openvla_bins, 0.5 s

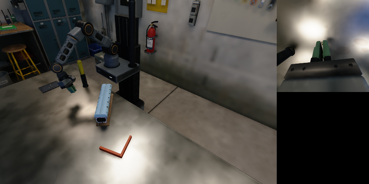R -474 -10 1022, 36 80 48, -27 58 -77, 6. Base. Camera 1476, 2 -79 -62

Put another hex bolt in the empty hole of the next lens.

202 150 77 116 140 59 0 128 128 128
